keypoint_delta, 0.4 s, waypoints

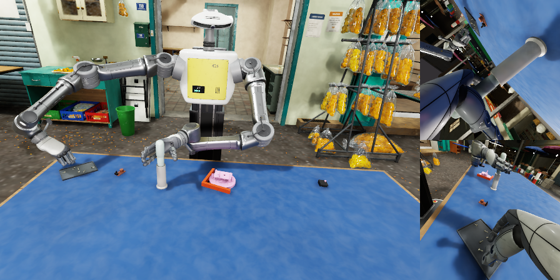R -622 581 917, 9 95 29, 92 4 -40, 0, tips 18 39 122, 19 63 124, 7 46 80, -11 44 71. L -173 472 782, -3 6 -100, 99 -13 -3, 104, tips 9 10 133, 24 -111 135, 6 -112 136, -11 -113 132. Base. Camera 628, 2 43 90, 100 -5 0

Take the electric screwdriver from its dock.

R500500500t500500500i500500500m500500500r500500500 L500501487500501499500501499t500500501i500498500m500500499r500500500 B500500500
